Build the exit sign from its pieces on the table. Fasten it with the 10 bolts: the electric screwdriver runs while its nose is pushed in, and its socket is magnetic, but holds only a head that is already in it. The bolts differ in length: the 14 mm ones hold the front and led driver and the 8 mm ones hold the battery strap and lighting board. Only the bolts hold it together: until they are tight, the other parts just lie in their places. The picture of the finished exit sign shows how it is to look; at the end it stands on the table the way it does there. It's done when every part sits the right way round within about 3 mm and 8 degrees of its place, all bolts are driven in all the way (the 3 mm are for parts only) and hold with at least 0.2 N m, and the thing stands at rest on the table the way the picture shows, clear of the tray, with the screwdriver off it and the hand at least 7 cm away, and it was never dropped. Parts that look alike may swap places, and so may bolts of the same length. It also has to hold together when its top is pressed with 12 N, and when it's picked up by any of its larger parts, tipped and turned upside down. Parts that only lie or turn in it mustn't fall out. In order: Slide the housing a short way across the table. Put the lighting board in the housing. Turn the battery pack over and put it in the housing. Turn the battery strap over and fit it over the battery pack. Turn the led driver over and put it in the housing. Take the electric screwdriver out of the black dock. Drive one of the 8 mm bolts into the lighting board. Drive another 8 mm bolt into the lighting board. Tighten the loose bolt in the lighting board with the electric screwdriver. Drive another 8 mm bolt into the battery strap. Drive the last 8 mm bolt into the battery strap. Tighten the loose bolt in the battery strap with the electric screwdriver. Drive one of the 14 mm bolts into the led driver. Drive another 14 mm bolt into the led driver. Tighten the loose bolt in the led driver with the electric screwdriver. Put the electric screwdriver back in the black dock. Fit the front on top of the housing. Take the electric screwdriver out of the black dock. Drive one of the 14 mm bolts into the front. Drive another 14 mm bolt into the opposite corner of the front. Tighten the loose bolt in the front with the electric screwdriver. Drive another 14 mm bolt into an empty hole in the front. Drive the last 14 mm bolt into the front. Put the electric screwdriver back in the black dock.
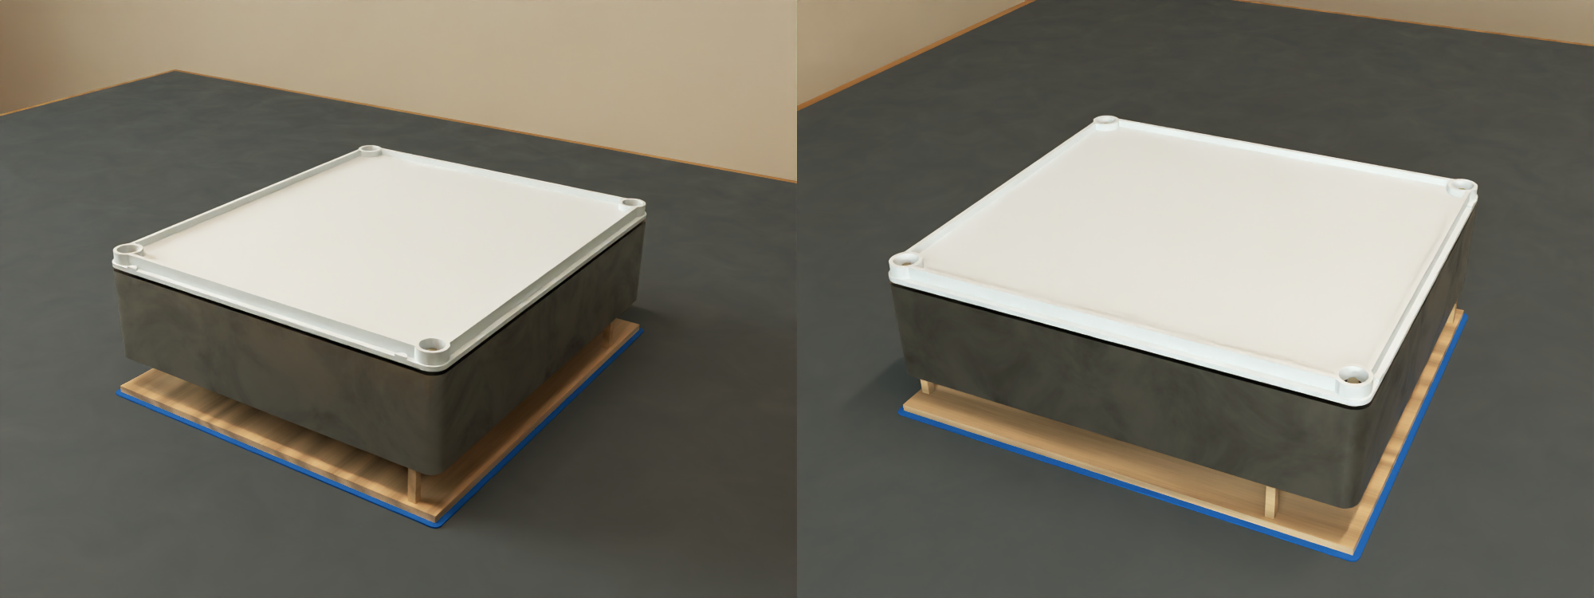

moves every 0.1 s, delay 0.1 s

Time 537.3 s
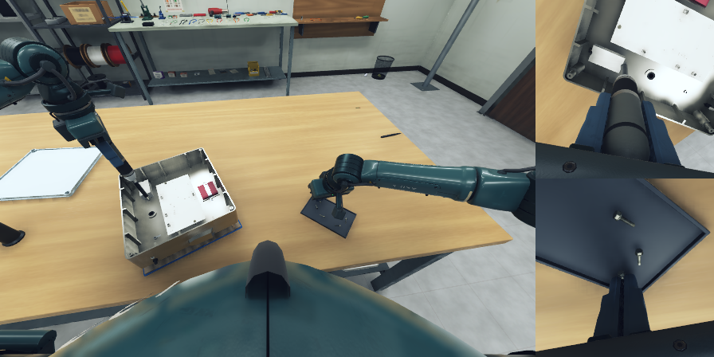C548 R543629344494595532402501480002e609556289 L407580336502600501564500423030e374537269 E500548

hold
hold
L500501500
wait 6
L500499500
L499498500
L499498501
L500499501
L501501500
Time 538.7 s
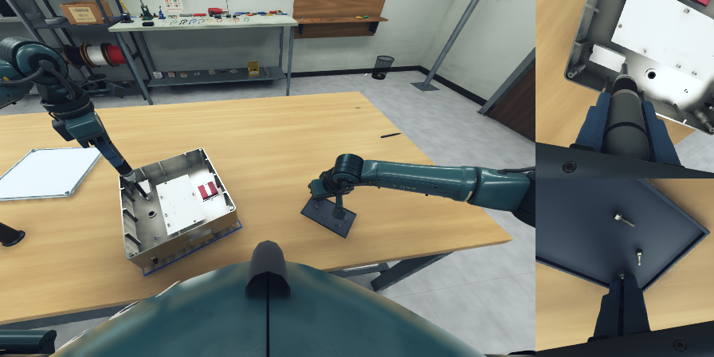C548 R543629344494595532402501480002e609556289 L407580336501600501564500423030e374537269 E500548

hold
L500501500
hold
hold
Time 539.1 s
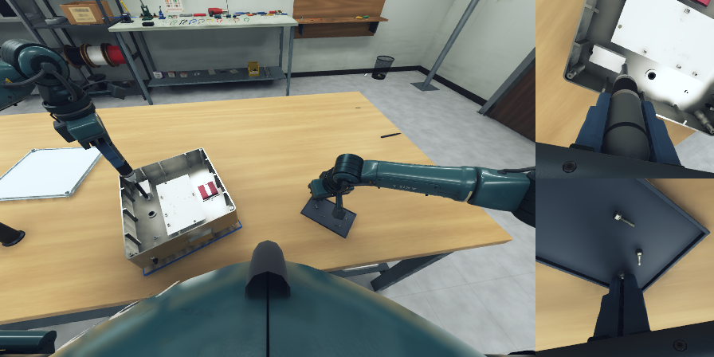C548 R543629344494595532402501480002e609556289 L407581336501600501564500423030e374537269 E500548

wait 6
L500500501
L500501501
L500502501
L501503500
